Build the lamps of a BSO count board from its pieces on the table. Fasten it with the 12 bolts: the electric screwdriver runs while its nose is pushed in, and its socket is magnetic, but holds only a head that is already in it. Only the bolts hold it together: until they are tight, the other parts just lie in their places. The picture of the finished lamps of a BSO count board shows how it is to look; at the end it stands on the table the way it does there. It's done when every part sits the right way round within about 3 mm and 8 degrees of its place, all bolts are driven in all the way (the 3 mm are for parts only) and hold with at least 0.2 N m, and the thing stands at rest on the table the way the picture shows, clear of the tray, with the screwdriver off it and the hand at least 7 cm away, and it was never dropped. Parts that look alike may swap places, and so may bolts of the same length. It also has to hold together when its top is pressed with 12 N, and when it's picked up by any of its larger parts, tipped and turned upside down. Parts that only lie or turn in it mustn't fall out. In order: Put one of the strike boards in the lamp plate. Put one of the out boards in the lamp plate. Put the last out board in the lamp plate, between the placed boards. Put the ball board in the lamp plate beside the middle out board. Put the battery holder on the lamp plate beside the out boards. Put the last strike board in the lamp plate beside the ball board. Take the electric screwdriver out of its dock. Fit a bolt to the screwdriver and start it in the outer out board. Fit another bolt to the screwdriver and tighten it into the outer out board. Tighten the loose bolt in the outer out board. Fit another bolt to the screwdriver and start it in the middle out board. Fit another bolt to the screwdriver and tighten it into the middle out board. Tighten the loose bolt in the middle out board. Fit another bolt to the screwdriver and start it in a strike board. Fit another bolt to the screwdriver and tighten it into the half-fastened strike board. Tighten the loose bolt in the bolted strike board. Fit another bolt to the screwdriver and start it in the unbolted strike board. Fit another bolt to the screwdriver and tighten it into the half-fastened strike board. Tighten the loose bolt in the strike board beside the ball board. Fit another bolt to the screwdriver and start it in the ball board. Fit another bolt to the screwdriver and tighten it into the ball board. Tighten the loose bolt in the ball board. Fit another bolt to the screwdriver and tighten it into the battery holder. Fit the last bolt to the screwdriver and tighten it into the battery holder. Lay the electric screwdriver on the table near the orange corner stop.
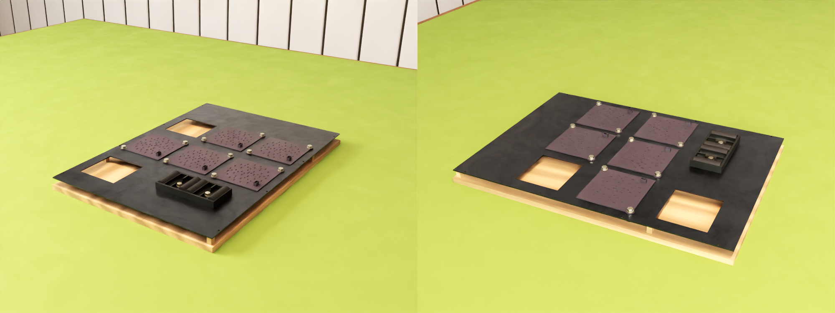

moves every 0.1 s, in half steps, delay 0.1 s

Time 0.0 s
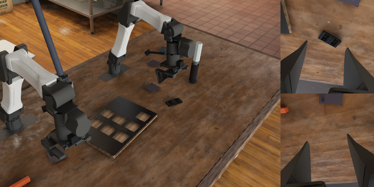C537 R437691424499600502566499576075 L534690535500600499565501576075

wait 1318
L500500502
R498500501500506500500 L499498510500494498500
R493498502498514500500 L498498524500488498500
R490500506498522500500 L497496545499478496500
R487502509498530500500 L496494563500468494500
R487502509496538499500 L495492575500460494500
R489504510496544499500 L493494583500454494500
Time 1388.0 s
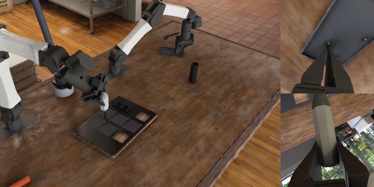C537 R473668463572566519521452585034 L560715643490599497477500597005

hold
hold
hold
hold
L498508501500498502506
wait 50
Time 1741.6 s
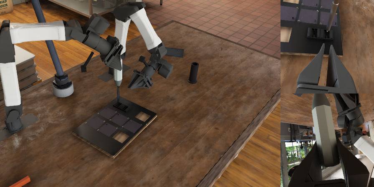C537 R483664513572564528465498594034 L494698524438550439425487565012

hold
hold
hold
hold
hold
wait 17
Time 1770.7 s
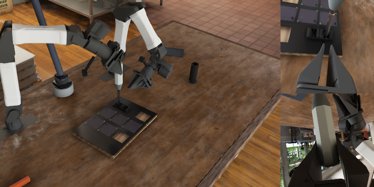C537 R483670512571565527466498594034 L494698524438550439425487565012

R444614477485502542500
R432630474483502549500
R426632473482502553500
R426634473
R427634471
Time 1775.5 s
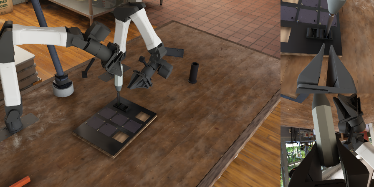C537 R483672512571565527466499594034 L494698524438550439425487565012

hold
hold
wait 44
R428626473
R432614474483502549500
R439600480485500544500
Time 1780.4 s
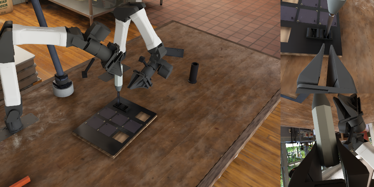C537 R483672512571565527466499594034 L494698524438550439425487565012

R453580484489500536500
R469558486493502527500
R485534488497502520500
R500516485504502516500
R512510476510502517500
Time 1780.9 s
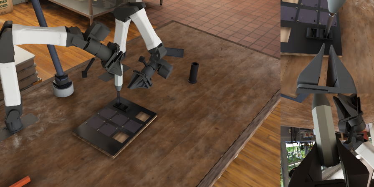C537 R483671512571565528466498594034 L494698524438550439425487565012

R523506467518502517500
R529506458524502520500
R535508451528504521500
R540510448528504521500
R542512447528504520500
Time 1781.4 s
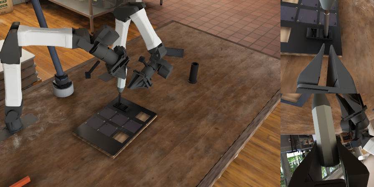C537 R489671506563568538467478592034 L494698524438550439425487565012

R544514447529504518500
R544510449527504515500
R539502458524502510500
R532488471521502505500
R525472484517500498500
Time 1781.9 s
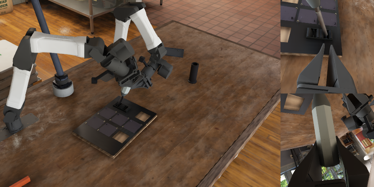C537 R495673498554567552472456585034 L494698524438550439425487565012

R518454494512500493500
R514438502511498488500
R510426502
R511426505
R510434509
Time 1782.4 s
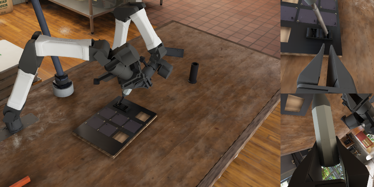C537 R496671496552566555474451583034 L494698524438550439425487565012

R512444511
hold
R510460509
hold
hold
R510462511
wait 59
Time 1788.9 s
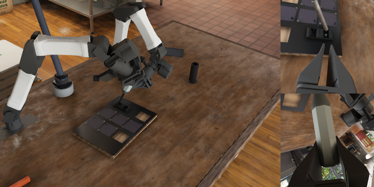C537 R496668496552565555474452583034 L494698524438550439425487565012

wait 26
L500500498499500504503
L509498504500498500500
L521494514503496495495
L542492529507490489500
L562488547510486484500
L579486562513482481500
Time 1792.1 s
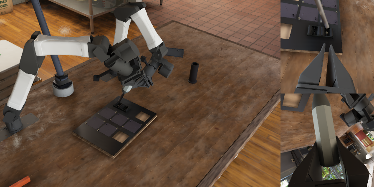C537 R496668496552565555474452583034 L497698527441552438423486562010

L591486573517480482500
L595490580519478484500
L597494582522478487500
L591498587523478489500
L585502594523480491500
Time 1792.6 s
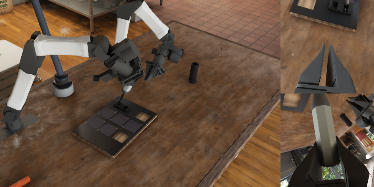C537 R496668496552565555474452583034 L517695542458566438412489547010

L581502601523480491500
L581504603523480491500
L580504601523478491500
L581506601524476494500
L577506604524476496500
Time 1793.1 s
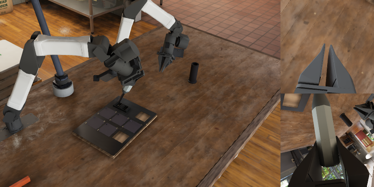C537 R496668496552565555474452583034 L535696565474580445405488528010

L573510610523476498500
L566512614523476498500
L559514616523476498500
L556514622523476500500
L555514623523476500500
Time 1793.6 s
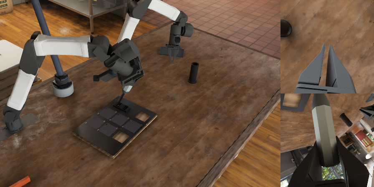C537 R496668496552565555474452583034 L548697585484588455401488512010

L553518625525476500500
L549520624524476502500
L540522626524474504500
L531526628524474504500
L521528627524474504500
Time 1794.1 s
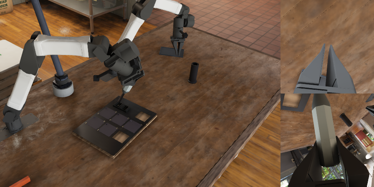C537 R496668496552565555474452583034 L558701611491595469401488493010

L519530629524474504500
L518530631524474502500
L521530629527474501500
L519532620527474501500
L515534609524476502500
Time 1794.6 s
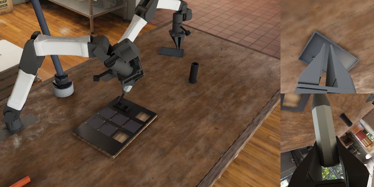C537 R496668496552565555474452583034 L562706638494599485404491474010

L510538583517478506500
L504538557512482511500
L501536529508486510500
L499528512
L499522506503494505500
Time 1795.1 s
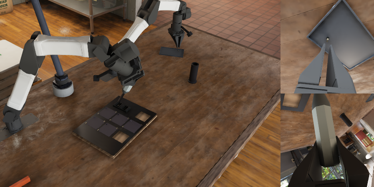C537 R496668496552565555474452583034 L564711651491600495408490461010

hold
hold
hold
hold
hold
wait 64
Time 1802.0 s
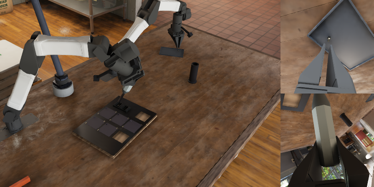C537 R496668496552565555474452583034 L564712651491600496409490460010

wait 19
L498512500500498502500
L500508500
L500510498
L500516500
L500522500
L496528499498498501500
L497530497497498503500
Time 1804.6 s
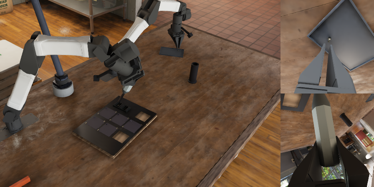C537 R496668496552565555474452583034 L564713651491600496409490459010

L498530493
L497526497497498503500
L497524497
L499520496
hold
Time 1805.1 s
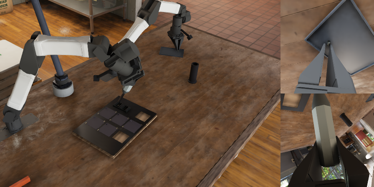C537 R496668496552565555474452583034 L564716651490599496409490459010

hold
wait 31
L499518496497498503497
hold
L499518498497498503497
hold
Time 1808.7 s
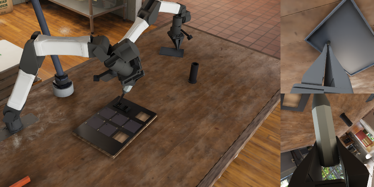C537 R496668496552565555474452583034 L564716651490599495409489459002

L499518496
hold
hold
L499518496497498503506
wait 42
R508460510 L499516498
R505446512506494483500 L498504501496500501500
R504428516506492477500 L500488500494504499500
R501414521506486468500 L500468484491510496500
R495402530504482460500 L499456463490516491500
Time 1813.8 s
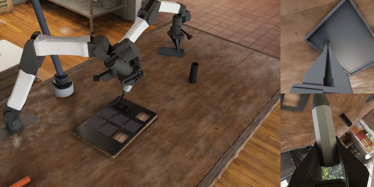C537 R496667496552565555472452583034 L564714651491599494409490460002

R486388538503476449500 L491454438485520492500
R478382546502474443500 L487446414482524491500
R470386552503470441500 L486446391477528492500
R470396552501470438500 L484454376475530494500
R471404550499470438500 L480462369472530495500
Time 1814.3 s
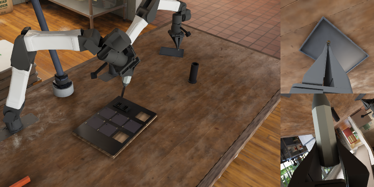C537 R491655503558551563447465578034 L562706633494598481403490478002

R471410548499472438500 L474468367471530499500
R469412548499472438500 L467470370471530499500
R469410548498472435500 L461470370471528499500
R467408547498472434500 L451470370471528501500
R470408546499472432500 L444472372470528503500
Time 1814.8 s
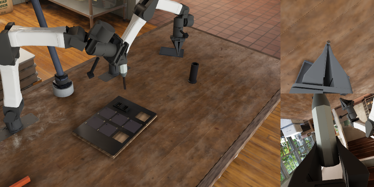C537 R485650510560538570430483569034 L557702608490593464401488499002

R473418543498474435500 L440472377472528503500
R480428538498480442500 L437474383472526505500
R492444531500486452500 L437474383472526505500
R502454523500492461500 L435476382471526507500
R510462517502494469500 L432478386471526507500
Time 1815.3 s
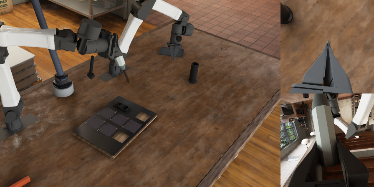C537 R481648516559527576420502560034 L546698583478583449403487520002

R514462512 L427482390471524509500
R514452510503496474500 L420486395473524510500
L415490396473524510500
L415492398473524508500
L414492402473522508500
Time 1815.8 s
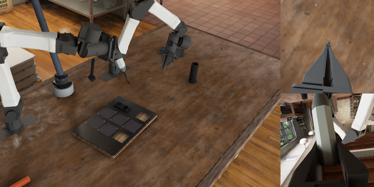C537 R481651517558527577420503560034 L531696560463570439409486539002

L410494407473522510500
L405498410474520512500
L402502413474520512500
L401502417476520514500
L408506425478518515500
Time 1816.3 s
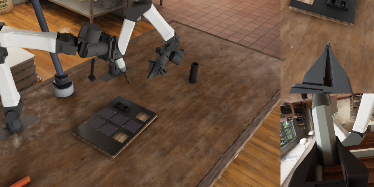C537 R481651517558527577420503560034 L512696541447554434418487555002

L414506433481516516500
L431506445486512515500
L450504460491508512500
L471504476496504509500
hold
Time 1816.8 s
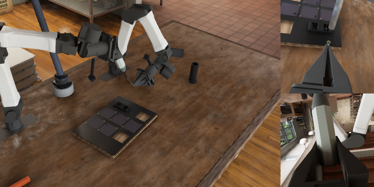C537 R481651517558527577420503560034 L497697529436542435425487565002

hold
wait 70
R511438507 L497498497
R509432506503496472500 L497492497499498504500
R507432506 L497488495497498505500
L496484491496498507500
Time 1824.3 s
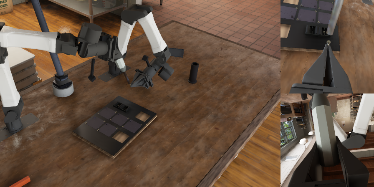C537 R481651517558527577420503560034 L496697528435540435425486565002

L495482488496498509500
L495482488496498507500
L497484489496498507500
L496488491
L498490493498500501500
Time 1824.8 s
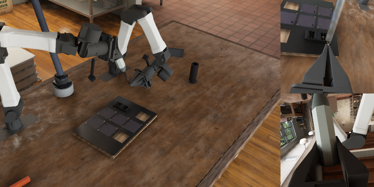C537 R481651517558527577420503560034 L495695527435536434426484565002

R507434506 L497492495499502496500
R507438506503498474500 L497490495502502492500
R507442506502498476500 L499486496503504488500
R507446504 L499484496505504487500
R507450504502498478500 L499482496507502487500
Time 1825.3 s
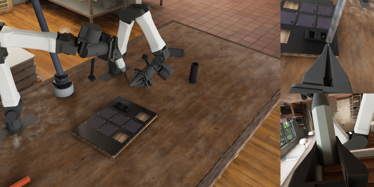C537 R481651517558527577420502560034 L495695527435542436426486566002

R507454504501498480500 L501480494507500489500
R508456502 L501478494504500491500
L502480492501500494500
R507452504 L502484492
R507450504 L502486492496500499500
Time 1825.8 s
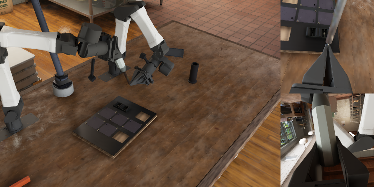C537 R481651517558527577420503560034 L495694527437550440426487566002

R507448504502498478500 L502488492497500497500
hold
hold
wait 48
R507448504 L501490494498498501514
R507446504 L501490496498498501510
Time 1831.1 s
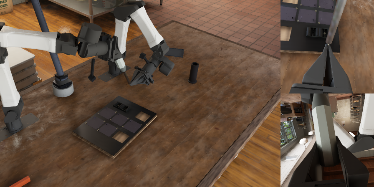C537 R481651517558527577420503560034 L495694527438550440426488567008

R507442504502496476500 L500492498
R507440506 L498494500498500501500
R506438508503496474500 L498496500
R507436506 L502498500500500500500
R505430503503496472500 L503500503
R503420503 L508498508
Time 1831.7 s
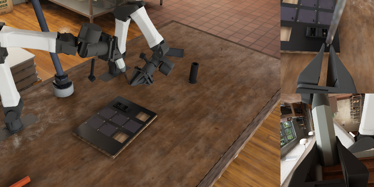C537 R481651517558527577420503560034 L495694527438550440426488566012

R500414502 L516498510502500500500
R502412499504502476500 L527500501501498502500
R509414496503508480500 L531506485
R518422492502516486500 L527516466500498502500
R527432490498522491500 L523522450
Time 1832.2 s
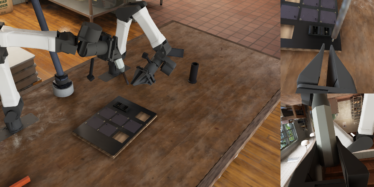C537 R481651516560530574422499563034 L499694527437550440426486566012

R535442490497526495500 L518522447498498501500
R541454492498530500500 L511516455
R544462491498532501500 L509508471
R544466489495534503500
R542464488493536502500
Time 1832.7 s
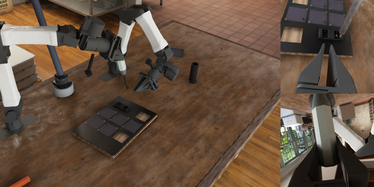C537 R485653512569544558439493579034 L501698519438549439425486565012

R542460488494536499500
R542460490493534496500
R539466491493530494500
R534478494495526495500
R532488498496522491500
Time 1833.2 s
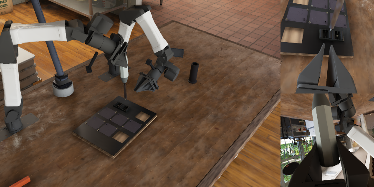C537 R489658508573559534461495592034 L501698519438549439425486565012

R532486502499516487500
R532478506501512482500
R529472507
R527470509503504480500
hold
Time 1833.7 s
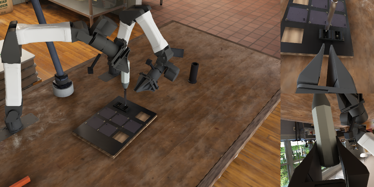C537 R491664507574563524471498596034 L501698519438549439425486565012

R527458509505502481500
hold
hold
hold
hold
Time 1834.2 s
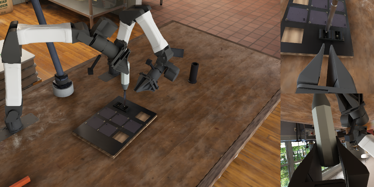C537 R491665507573564524471498596034 L501698519438549439425486565012

hold
hold
hold
hold
hold
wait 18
